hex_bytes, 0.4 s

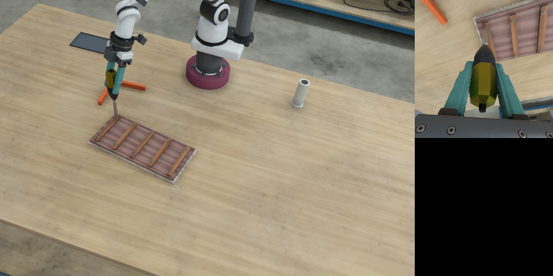R -222 854 944, -23 95 -20, 67 1 -74, 33. Camera 1781, 7 75 66, 100 -9 0

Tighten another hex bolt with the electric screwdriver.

8088E180893F80C77EB55
